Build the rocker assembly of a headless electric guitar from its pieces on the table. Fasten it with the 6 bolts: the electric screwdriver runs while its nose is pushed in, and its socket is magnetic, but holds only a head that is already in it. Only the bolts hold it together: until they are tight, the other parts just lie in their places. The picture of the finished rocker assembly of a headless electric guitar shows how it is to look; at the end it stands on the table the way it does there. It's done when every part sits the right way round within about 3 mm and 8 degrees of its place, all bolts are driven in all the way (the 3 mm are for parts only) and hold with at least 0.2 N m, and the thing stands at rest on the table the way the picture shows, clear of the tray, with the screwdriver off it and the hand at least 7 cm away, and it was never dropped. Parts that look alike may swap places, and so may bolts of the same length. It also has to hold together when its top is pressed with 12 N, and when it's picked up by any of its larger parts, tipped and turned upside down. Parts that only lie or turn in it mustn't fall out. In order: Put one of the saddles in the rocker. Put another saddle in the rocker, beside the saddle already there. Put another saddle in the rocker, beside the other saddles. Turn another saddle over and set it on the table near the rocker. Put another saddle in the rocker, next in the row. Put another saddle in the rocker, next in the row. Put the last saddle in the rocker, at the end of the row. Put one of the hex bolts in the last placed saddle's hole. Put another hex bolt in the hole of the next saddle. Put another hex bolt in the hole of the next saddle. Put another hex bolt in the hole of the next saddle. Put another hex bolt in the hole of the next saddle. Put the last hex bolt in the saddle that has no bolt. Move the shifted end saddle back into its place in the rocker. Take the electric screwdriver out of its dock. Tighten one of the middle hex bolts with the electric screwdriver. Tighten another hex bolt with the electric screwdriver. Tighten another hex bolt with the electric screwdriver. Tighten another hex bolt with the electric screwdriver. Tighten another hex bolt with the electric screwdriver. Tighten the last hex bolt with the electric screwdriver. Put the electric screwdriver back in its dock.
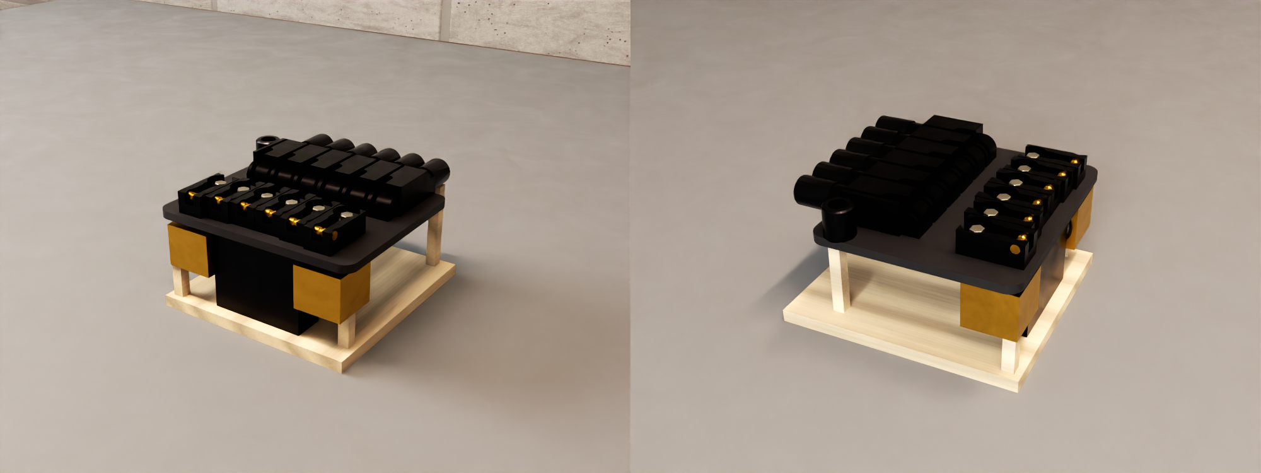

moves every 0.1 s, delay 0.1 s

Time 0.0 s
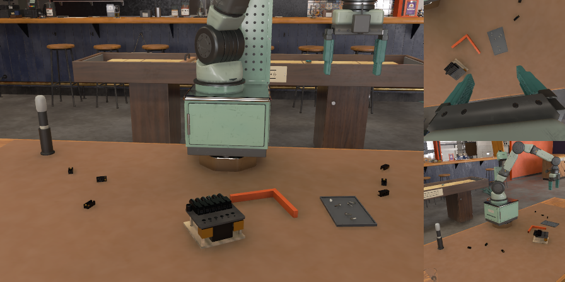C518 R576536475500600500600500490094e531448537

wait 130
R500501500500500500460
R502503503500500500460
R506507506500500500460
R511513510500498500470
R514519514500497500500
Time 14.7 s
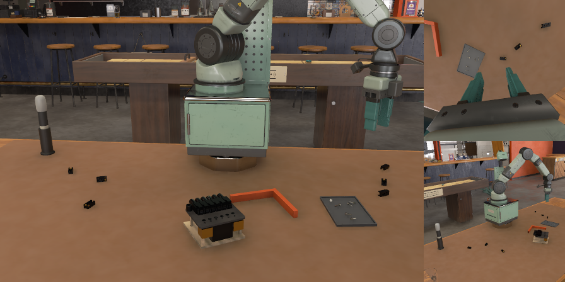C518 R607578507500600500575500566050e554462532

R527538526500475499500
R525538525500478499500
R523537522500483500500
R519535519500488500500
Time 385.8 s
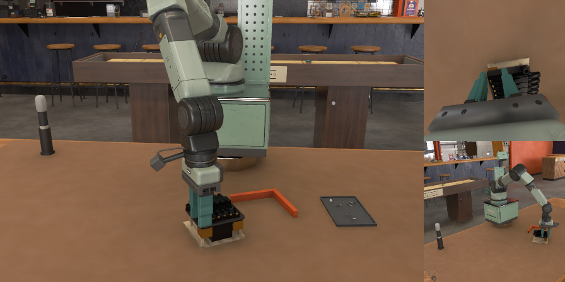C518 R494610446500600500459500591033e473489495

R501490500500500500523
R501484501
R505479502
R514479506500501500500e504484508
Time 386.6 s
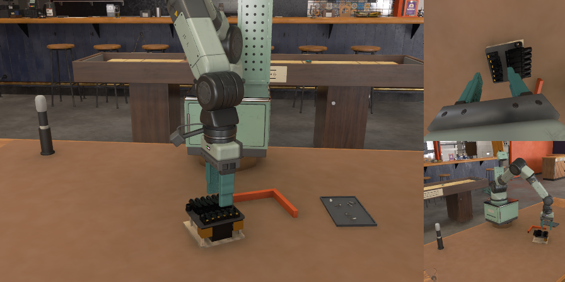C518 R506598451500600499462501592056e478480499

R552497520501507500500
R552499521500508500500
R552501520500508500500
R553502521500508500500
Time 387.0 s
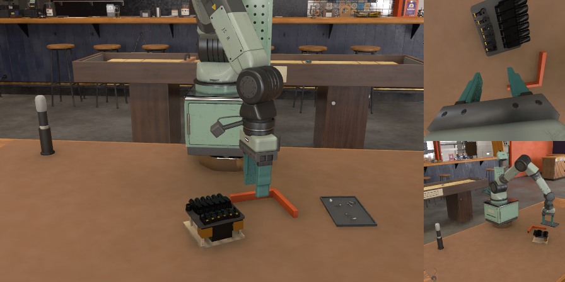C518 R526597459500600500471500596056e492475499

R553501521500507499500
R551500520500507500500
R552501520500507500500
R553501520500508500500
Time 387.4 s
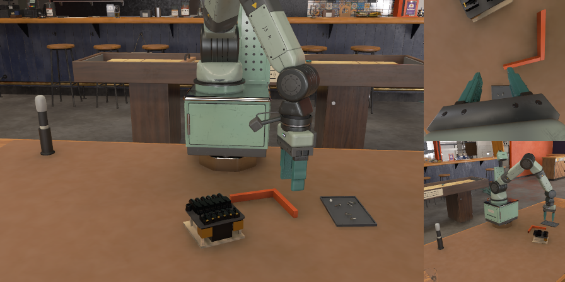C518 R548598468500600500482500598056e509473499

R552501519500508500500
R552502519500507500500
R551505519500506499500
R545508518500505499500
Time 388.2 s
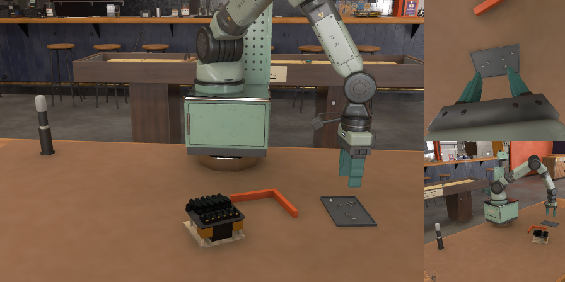C518 R584603482500600500497500600056e539479503

R506511502
R502507501
hold
hold
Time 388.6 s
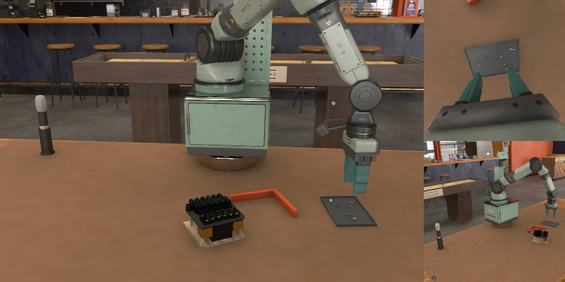C518 R587607483500600500497500600056e543482503

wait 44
R499501499500500500468
R497504498
R494509495500501500500
R491516492500504500500
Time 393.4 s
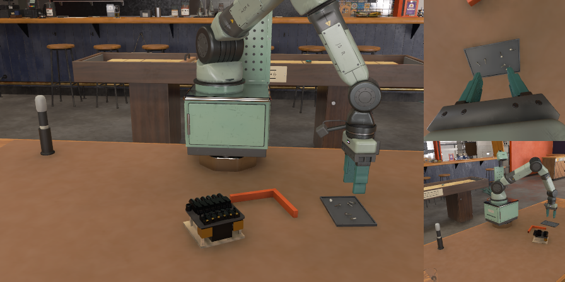C518 R586608482500600500497500600041e543483502

R488521490500506500500
R487521490500506500500
R489517491500504500500
R492512493500503500500
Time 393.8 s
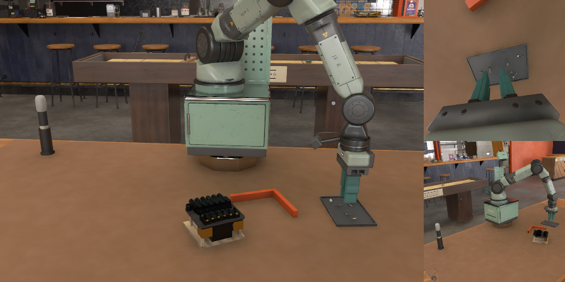C518 R582615479500600500503500600024e543488499

R495508497
hold
hold
hold
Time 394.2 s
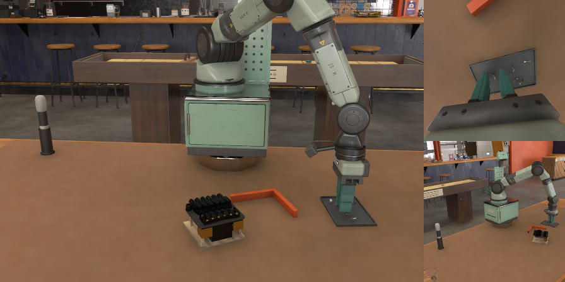C518 R580619477500600500506500600024e543490497

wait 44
R499501499500500500488
R498502499
R498505499
R498508499
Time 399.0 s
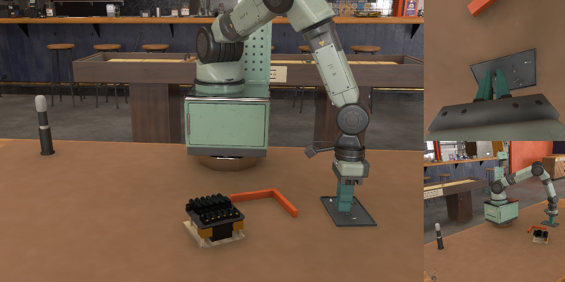C518 R580619477500600500506500600012e543491497

R498509499
R499507500
R500505500
hold
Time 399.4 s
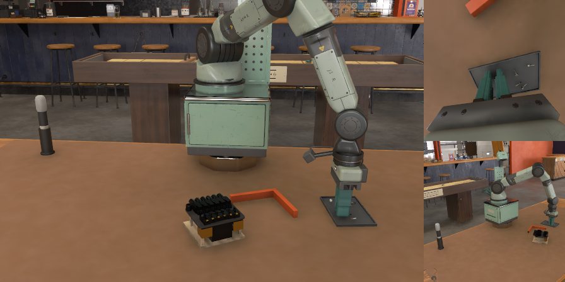C518 R579623477500600500506500600012e544493496

R500502499
hold
R500501500500500500488
hold
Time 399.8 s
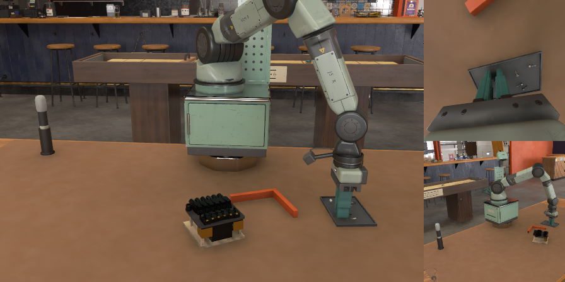C518 R579623477500600500506500600012e544494496

hold
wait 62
R500497500
R500492500
R497485499
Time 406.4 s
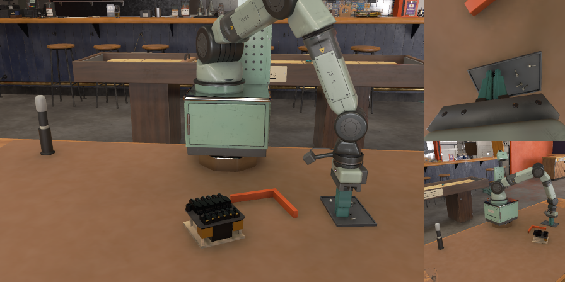C518 R579623477500600500506500600006e544493496

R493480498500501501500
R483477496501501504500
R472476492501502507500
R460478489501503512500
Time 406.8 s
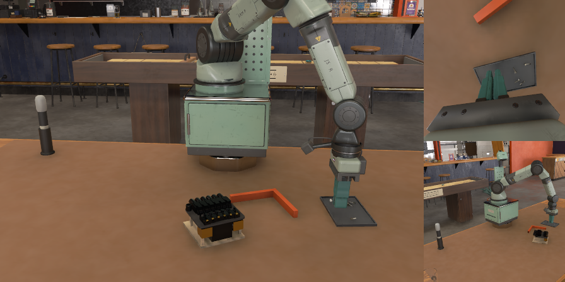C518 R574614475497600500507500600006e538485498

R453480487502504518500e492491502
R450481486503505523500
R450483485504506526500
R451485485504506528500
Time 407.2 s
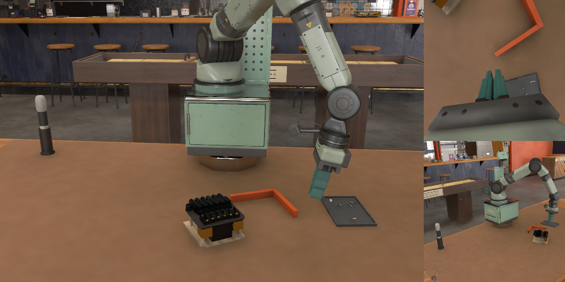C518 R558607471476597503512500599007e536483499

R450486484505506529500
R452487485505506528500
R452487485506506528500
R452488485507506528500
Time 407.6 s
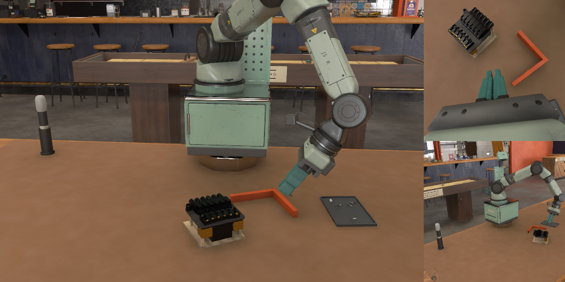C518 R535600464438577514522500598006e541493496

R453488485507506528500
R452489484508506528500
R454491484508505526500
R455494485507505522500
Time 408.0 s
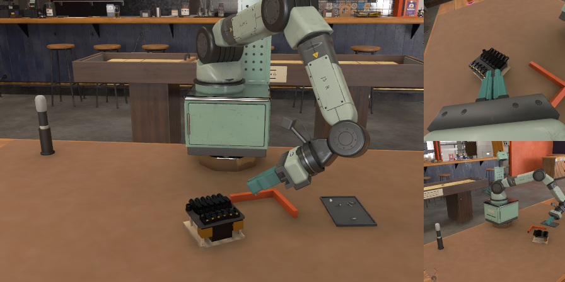C518 R519596458418551526530500596006e543505492

R456497486506504518500
R463501488504503512500
R467505490503501509500
R476510492502500505500
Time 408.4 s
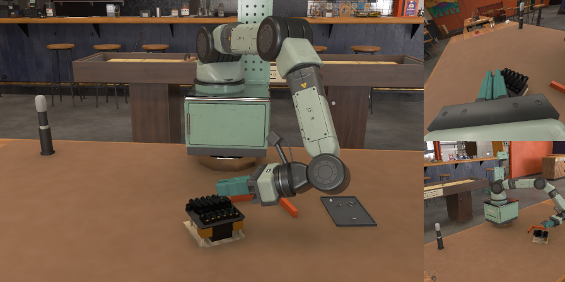C518 R501594452410526535536500593006e539520487

R483514494501500503500
R491513497
R496511499
R499507500
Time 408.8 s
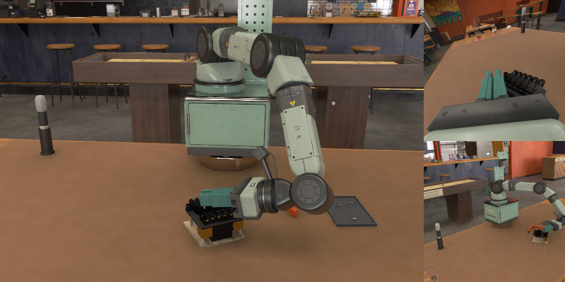C518 R494599450409520536536500593006e536529485

hold
R501501500
hold
hold
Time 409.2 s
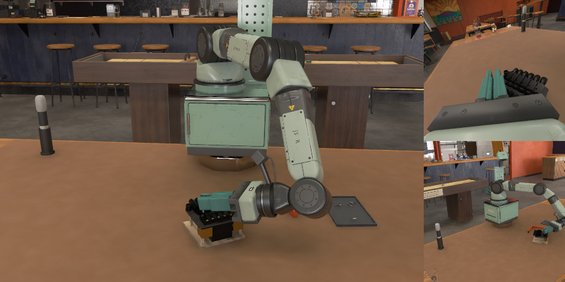C518 R494600450409521535536500593006e536530485

hold
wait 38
R500502500
R500504499
R499506499
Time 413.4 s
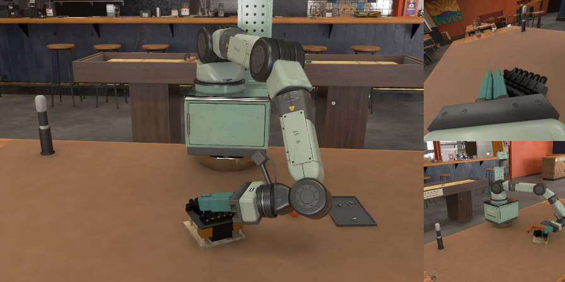C518 R494601450409521535536500593006e536531485

R499506500
R500505500
R500503500
R500503500
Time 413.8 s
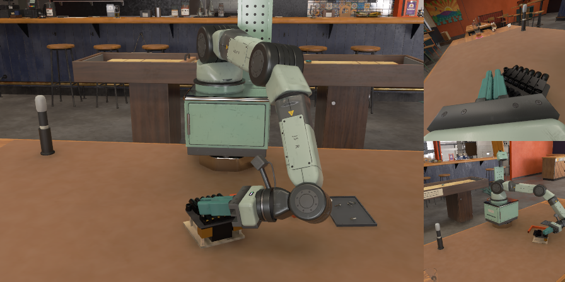C518 R494603450409521535536500593006e536533485

R500502500
hold
hold
hold
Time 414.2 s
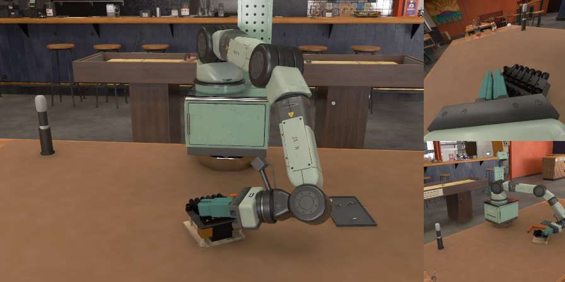C518 R494604450409521535536500593006e536534485

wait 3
R500501500
hold
R500501500
R500501500
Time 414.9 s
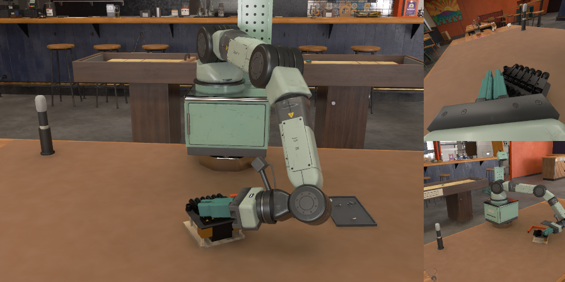C518 R494604450409521535536500593006e536534485

hold
R500501500
R500501500
R500501500
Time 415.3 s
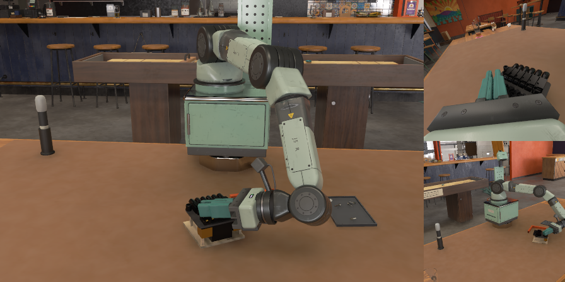C518 R494604450409521535536500593006e536535485

hold
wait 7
R500499500
hold
R500500500500500500515
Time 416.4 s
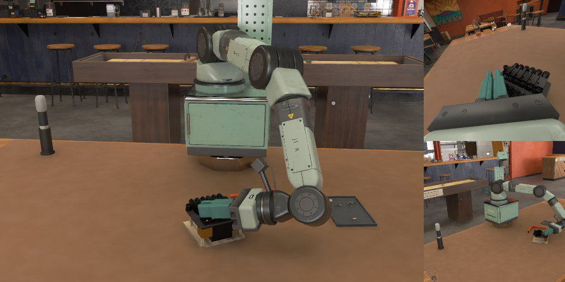C518 R494605450409521535536500593006e536535485

hold
hold
hold
hold
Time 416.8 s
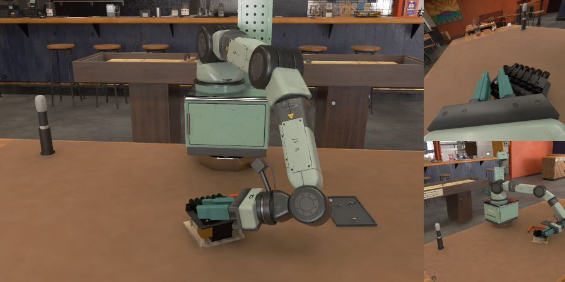C518 R494605450409521535536500593021e536535485

hold
hold
hold
hold
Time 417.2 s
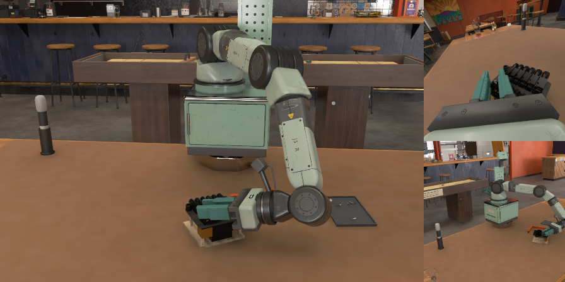C518 R494605450409521535536500593021e536535485

hold
hold
hold
hold
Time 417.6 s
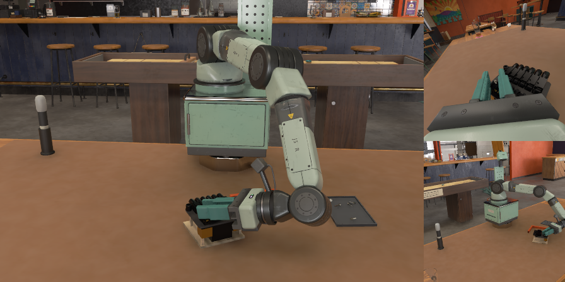C518 R494605450409521535536500593021e536535485

hold
hold
hold
hold
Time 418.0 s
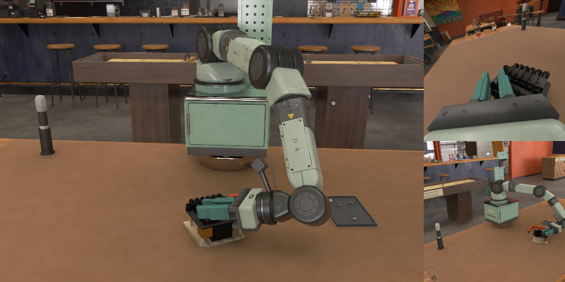C518 R494605450409521535536500593021e536535485

hold
hold
hold
hold
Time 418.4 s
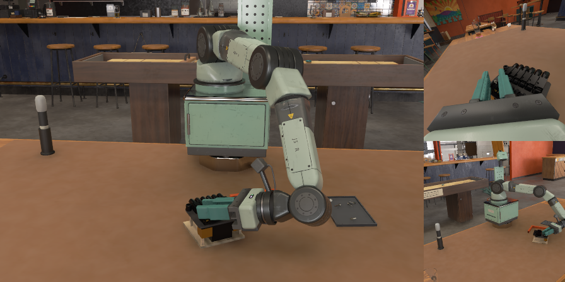C518 R494605450409521535536500593021e536535485

hold
hold
hold
hold
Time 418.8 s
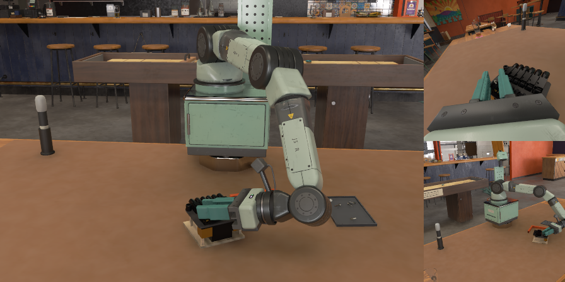C518 R494605450409521535536500593021e536535485

hold
hold
hold
hold
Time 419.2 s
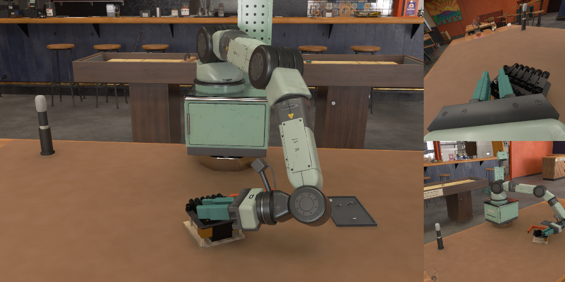C518 R494605450409521535536500593021e536535485

hold
hold
hold
hold
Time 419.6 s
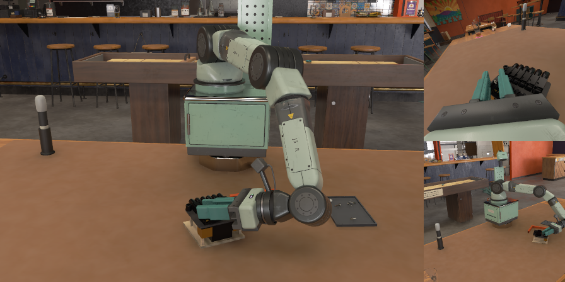C518 R494605450409521535536500593021e536535485

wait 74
R500498500500500500505
R500493500
R501486501500501500503
R504480504500502499500
R510479510499504498500
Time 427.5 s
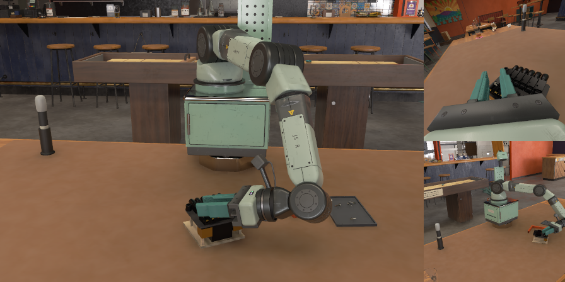C518 R494601450409521536537500593026e536529485

R519484518498509496500
R526491526496516493500
R532498531493524489500
R535504531490531486500
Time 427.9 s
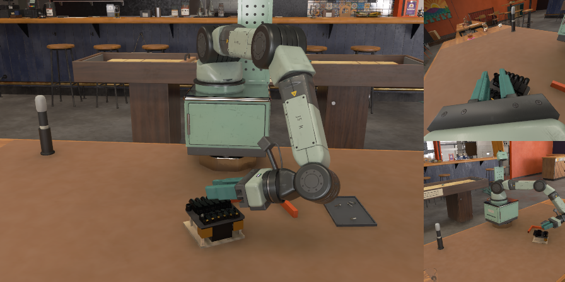C518 R502595458417529548551501586024e536519486

R537507528487537485500
R536508523485539487500
R537507520483539489500
R538507518482538491500
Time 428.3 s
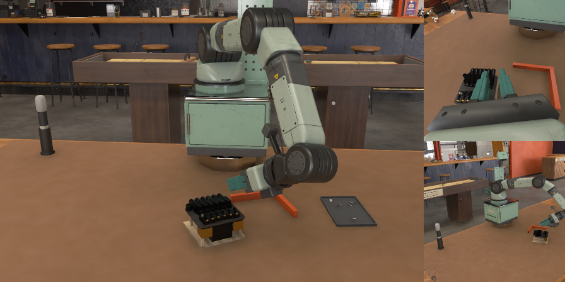C518 R515598468451551571583501556024e528512484

R539506515480539494500
R538507513480539497500
R538507512480539499500e492457516
R539507511480538501500
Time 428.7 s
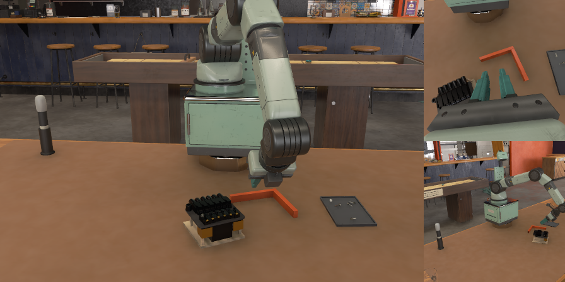C518 R530600475494573568600501507024e521497487

R540506510479538504500
R539507509481538507500
R538507509482538509500
R538507509484537511500
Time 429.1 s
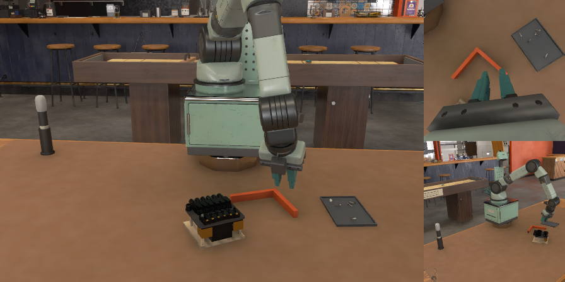C518 R546603479520589541590501455024e523481495

R538507509485536514500
R537508508488534515500
R540510510490533515500
R541513510492530513500
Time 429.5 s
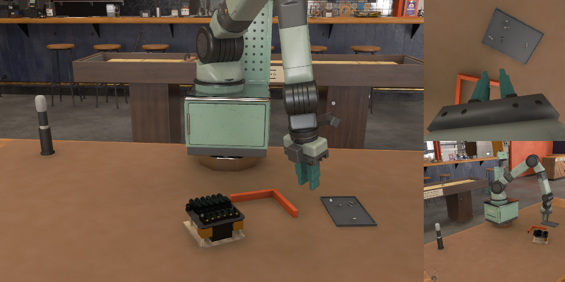C518 R563607484514599509551501414024e547475511

R540516510495523511500
R535517508497516508500
R525518506498509505500
R517518504499505503500
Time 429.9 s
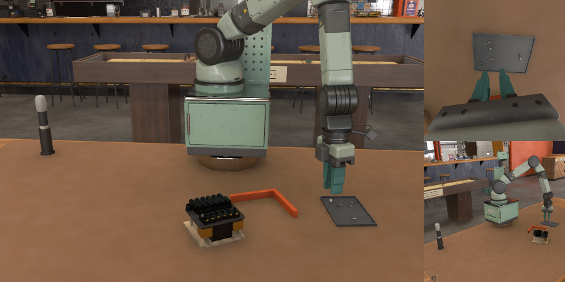C518 R578613487502600500523500403024e568483524

R509516502
R504511501500501500500
hold
hold
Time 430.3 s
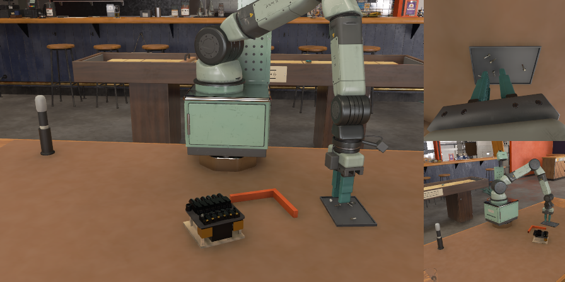C518 R582619488500600500520500402024e572488524

hold
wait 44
R500501500500500500488
R501502501500499500500
R502505502
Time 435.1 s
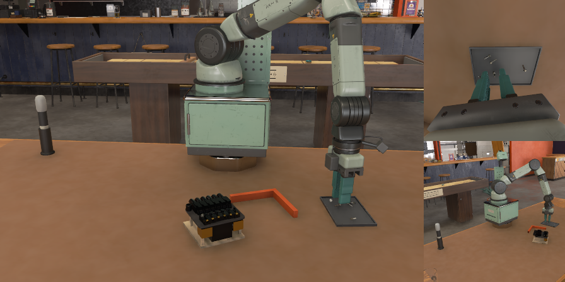C518 R582619488500600500520500402024e572487524

R502508502500499500500
R501509501
R500507500
R500505500
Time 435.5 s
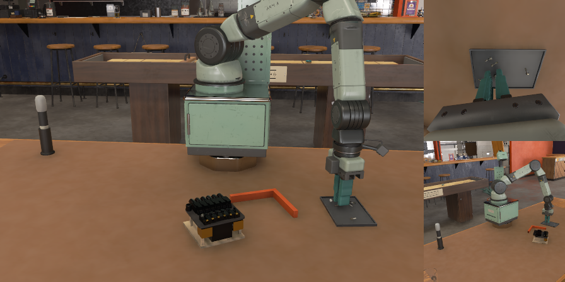C518 R582622489500600500521500402012e572490523

R500503500
hold
hold
R500500500500500500488
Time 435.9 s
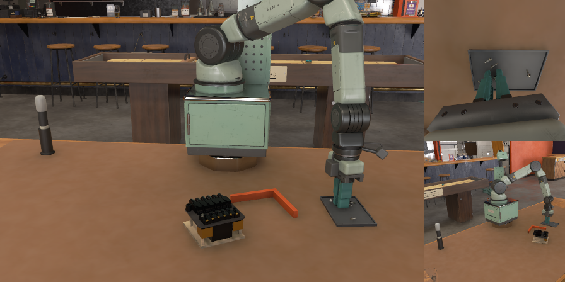C518 R582623489500600500521500402012e572491523

hold
hold
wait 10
R500499500
R500497500
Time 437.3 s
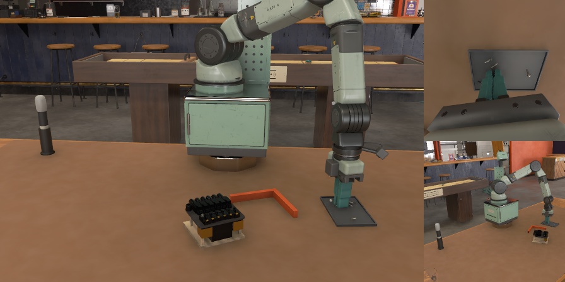C518 R582623489500600500521500402006e572491523

R499495500
R496495500
R494498500
R495502499
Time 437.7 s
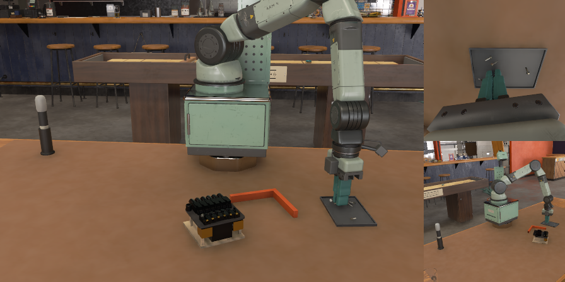C518 R581621489500600500521500402006e572489523

R498505500
R499505500
hold
R500501500
